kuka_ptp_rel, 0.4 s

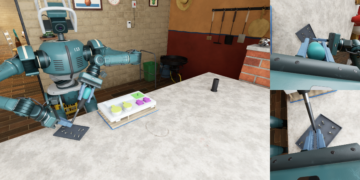R joints 75 54 -87 99 -62 55 -61, 463 -127 51, -1 70 -71, 100 2 0, 10. L joints 87 31 -81 111 -106 60 -94, 471 -34 165, 35 -56 -75, -7 -82 57, 35. Torso joints 277. Base. Camera 1163 -209 530, -74 51 -43, 57 82 -1

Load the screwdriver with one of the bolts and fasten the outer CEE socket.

R: PTP_REL {A1 -0.14, A2 0.44, A3 0.26, A4 -0.22, A5 0.33, A6 0.45, A7 -0.63}
R: GRIP(10.1)
L: GRIP(0.3)
